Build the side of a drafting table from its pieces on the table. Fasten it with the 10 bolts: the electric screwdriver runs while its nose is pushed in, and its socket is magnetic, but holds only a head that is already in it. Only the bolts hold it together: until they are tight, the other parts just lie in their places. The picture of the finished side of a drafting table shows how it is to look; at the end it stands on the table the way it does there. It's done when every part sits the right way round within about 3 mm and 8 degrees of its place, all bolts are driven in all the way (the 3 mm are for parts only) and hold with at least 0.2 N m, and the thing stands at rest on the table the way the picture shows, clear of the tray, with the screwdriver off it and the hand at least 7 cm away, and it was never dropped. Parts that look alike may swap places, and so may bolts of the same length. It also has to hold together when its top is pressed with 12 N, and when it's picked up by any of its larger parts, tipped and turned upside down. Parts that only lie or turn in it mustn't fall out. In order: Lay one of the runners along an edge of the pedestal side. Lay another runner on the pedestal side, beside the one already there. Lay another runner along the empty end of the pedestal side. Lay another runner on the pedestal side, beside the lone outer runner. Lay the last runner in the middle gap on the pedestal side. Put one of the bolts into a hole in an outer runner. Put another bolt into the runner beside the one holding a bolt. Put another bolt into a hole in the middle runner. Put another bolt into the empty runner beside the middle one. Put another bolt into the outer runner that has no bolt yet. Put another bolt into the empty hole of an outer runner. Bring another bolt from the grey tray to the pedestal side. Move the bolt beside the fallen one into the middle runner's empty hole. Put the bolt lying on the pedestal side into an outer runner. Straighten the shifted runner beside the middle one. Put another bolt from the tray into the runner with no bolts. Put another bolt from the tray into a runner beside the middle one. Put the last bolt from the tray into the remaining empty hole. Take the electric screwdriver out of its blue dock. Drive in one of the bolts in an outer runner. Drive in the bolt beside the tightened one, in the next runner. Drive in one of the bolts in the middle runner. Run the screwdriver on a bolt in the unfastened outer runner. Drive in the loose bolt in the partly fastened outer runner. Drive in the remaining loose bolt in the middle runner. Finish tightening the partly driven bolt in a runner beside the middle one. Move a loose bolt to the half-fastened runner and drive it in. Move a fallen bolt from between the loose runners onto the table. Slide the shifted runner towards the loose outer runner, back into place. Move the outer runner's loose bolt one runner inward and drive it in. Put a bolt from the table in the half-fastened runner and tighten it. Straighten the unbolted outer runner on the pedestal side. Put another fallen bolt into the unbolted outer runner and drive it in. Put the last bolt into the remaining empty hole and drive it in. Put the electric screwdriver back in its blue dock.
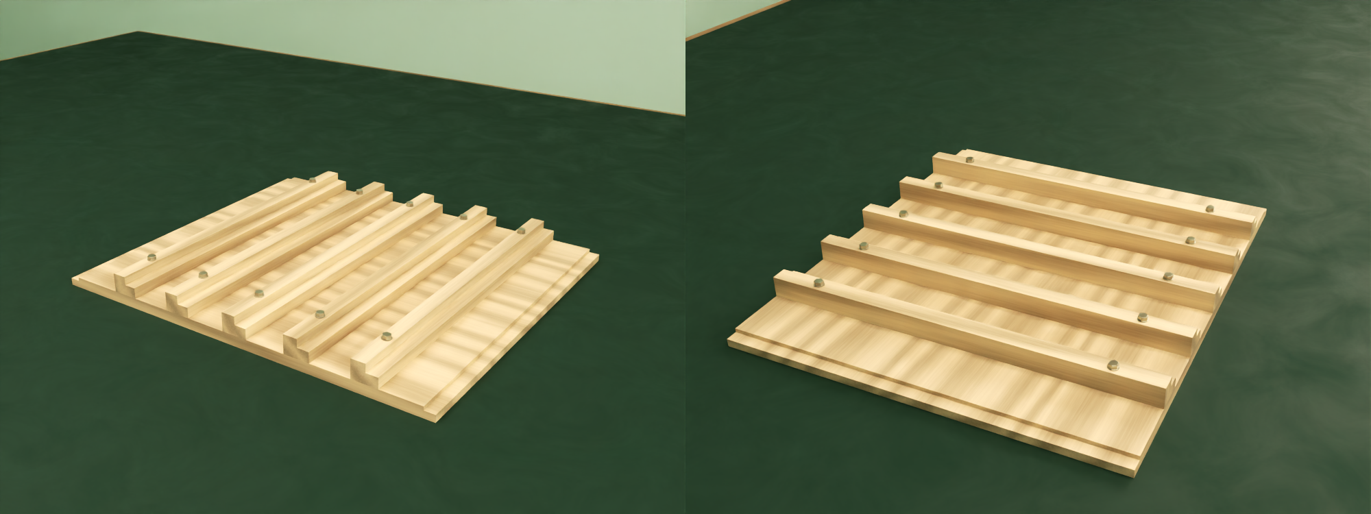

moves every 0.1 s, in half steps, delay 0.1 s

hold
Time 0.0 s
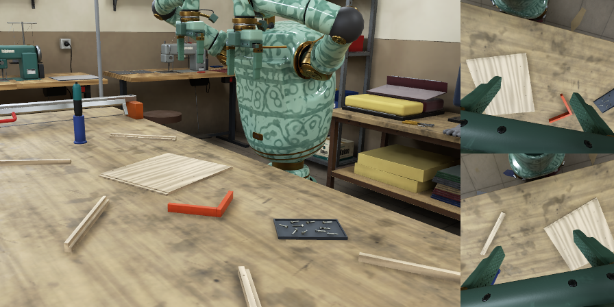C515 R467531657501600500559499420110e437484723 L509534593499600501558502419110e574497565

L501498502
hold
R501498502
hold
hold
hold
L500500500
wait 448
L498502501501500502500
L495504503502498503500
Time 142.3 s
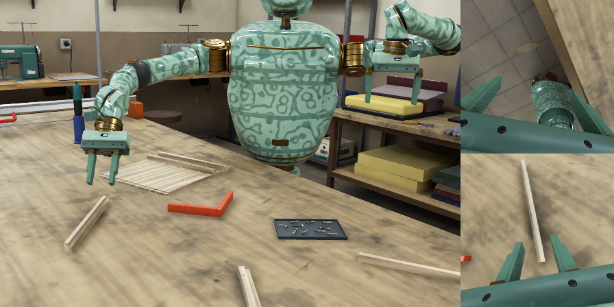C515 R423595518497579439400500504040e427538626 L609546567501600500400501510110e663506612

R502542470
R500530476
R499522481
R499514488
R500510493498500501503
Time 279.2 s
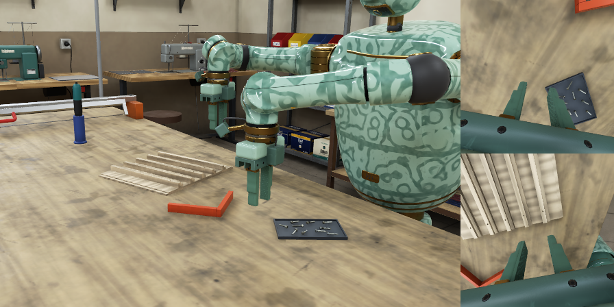C515 R493573592500600501556499583034e510525662 L518585478499600499561501579034e587520464

B500473501
B501466502
B501460502
B500454502
B500448503
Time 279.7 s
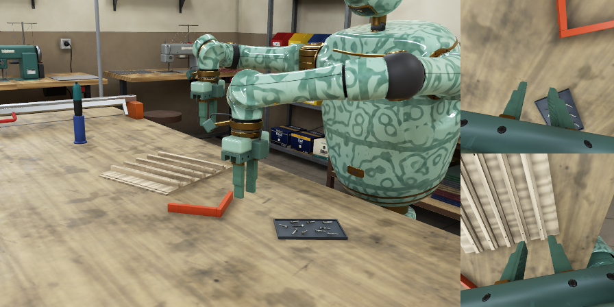C515 R484574604500600501556499583034e501525673 L510585490499600499560501580034e578520476

B501443503
B501440503
B501438503
B500437503
B500438502
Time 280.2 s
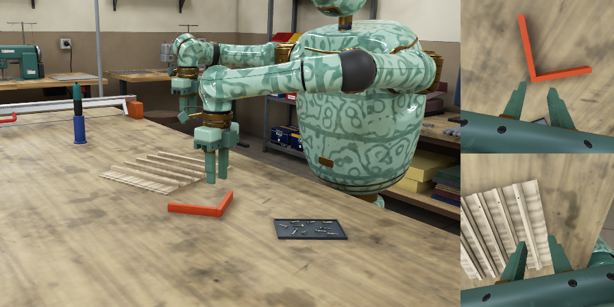C515 R467574627500600501555499584034e483525697 L494585514500600499559501580034e563520500

B501439502
B501441503
B501444503
B500448502
B500453502
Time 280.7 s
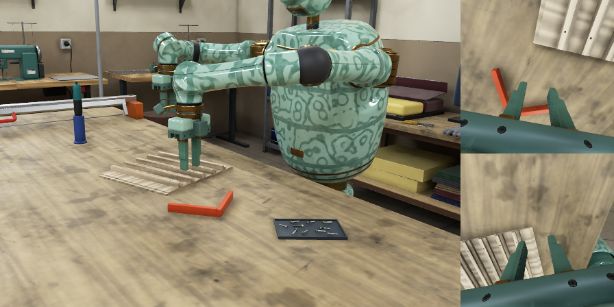C515 R448574652501600501554499584034e464525721 L476585538500600499559501581034e545520525

B500459502
B501466502
B501474501
B500482501
B500489501
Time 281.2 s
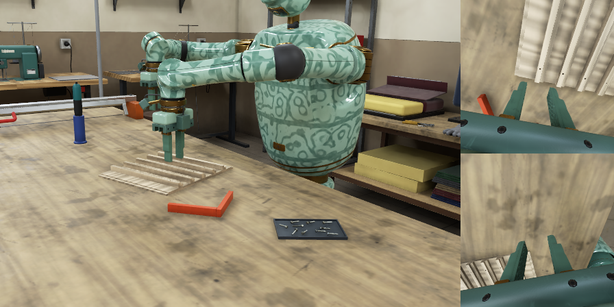C515 R436574667501600501554499584034e452525737 L465585554500600499558501581034e534520541

hold
hold
hold
hold
hold
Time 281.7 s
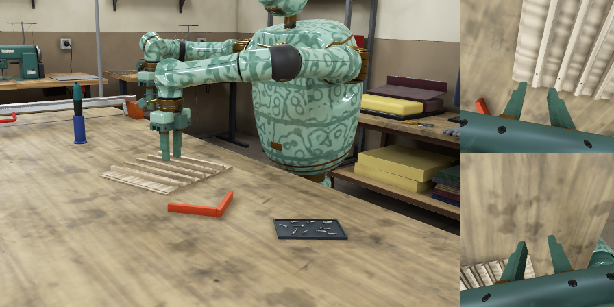C515 R435574669500600501553499584034e450525739 L464585556500600499558501581034e533520543

hold
hold
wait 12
L502498499
R501498497497494499500 L508498494502496499500
R499498496493486497500 L521498488501494497500
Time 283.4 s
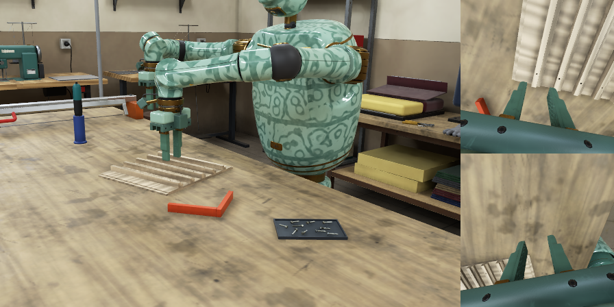C515 R435574669500600501554499584034e450525739 L464585556500600499558501581034e533520543

R499498491491476494500 L536500478502488496500
R498498487487464495500 L549498469504482492500
R497498481481452493500 L565498456505478489500
R495498479477444494506 L576496451505474489496
R495498479474442493500 L584494446505472487500
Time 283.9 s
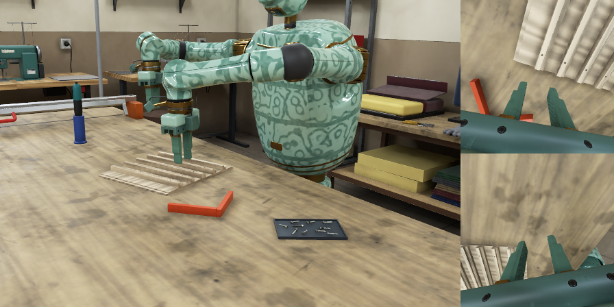C515 R434574666506599492529506595034e450526740 L474585549505600502547496588034e541519537

R497498478472442495525 L587492444505472487487
R497498481472446497500 L587492444505474487500
R498496482474452501528 L586492445504474485479
R497496485477458501500 L587490444503474486500
R497496485475460502518 L587490444503474486500
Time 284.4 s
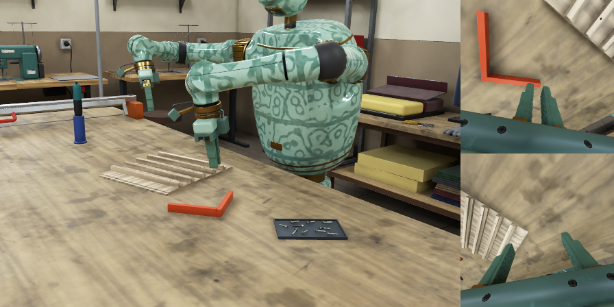C515 R433573660518595474481529594088e451527741 L496583535514599508523488597013e558517527

R496496483473458503500 L589492443502474484500
R496496483470456506504 L588494441502474482500
R495496479465452509500 L588494441500472483500
R495496479462448511500 L586494442500472483503
R494494477458448513500 L586498442499470481500
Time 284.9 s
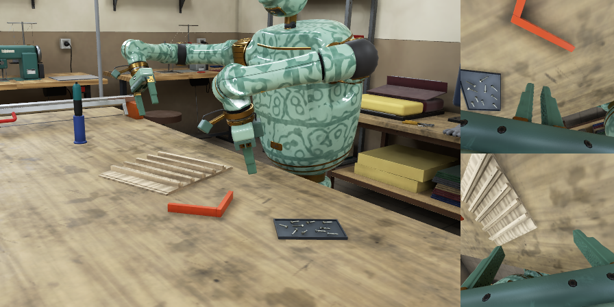C515 R431573655528587460445549568110e451529740 L519581519525596515497485599013e574515523

R494494477457448515500 L583504444500468478495
R494494477455450518500 L580512446498466475500
R494494477453452520500 L576518449495464472500
R494494477451454521500 L566526458494466473500
R493494478448456523500e496510491 L553532467495468475500
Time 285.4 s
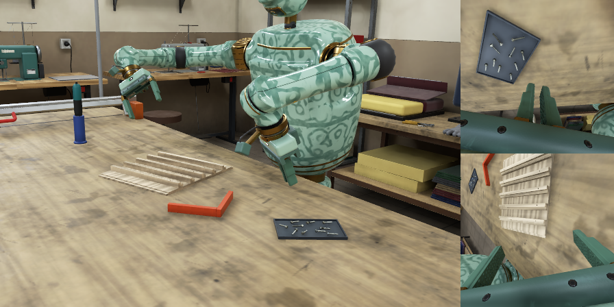C515 R429571648539573443418555513110e450532739 L540583505537590524465490593011e582516522

R493494478447458526500 L536534478495474479500
R493492478449462527500 L523528487497482485500
R495494479449464527500 L513520494497490492500
R495494482450468526500 L503512498498496497500
R494494484455474523500
